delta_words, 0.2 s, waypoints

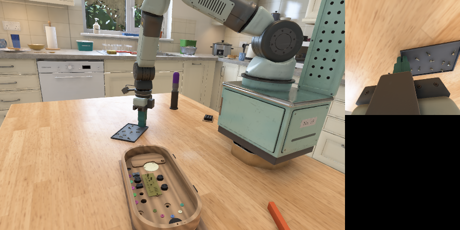R -107 355 831, -1 100 0, -25 0 -97, 3. Camera 370, 2 35 94, 100 -7 0

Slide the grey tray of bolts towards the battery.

R right 33 down 1 near 1 ccw 1 tipright 1 close 3
